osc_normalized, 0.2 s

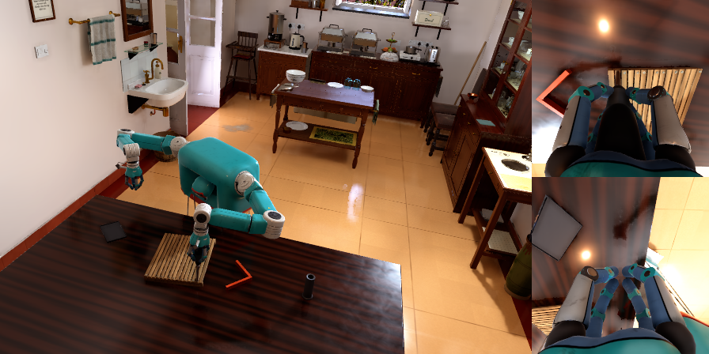R 351 -269 929, 0 1 -100, -96 26 0, 13, tips 0 -13 123, 13 0 123, 0 13 123, -13 0 123. L 438 369 915, 12 1 -99, 99 -11 12, 22, tips 0 18 122, 20 0 122, 0 -17 122, -14 0 122. Base. Camera 1261 1415 2069, -66 -57 -49, -69 72 8

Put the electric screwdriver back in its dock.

[0.000, 0.000, 0.000, 0.000, 0.000, 0.000, 0.80, 0.000, 0.000, 0.000, 0.000, 0.000, 0.000, 0.000, 0.000, 0.000, 0.000, 0.000, 0.000, 0.000, 0.000, 0.000, 0.000, 0.000, 0.000, 0.89, 0.000, 0.000, 0.000, 0.000, 0.000, 0.000, 0.000, 0.000, 0.000, 0.000, 0.000, 0.000, 0.000, 0.000, 0.000]
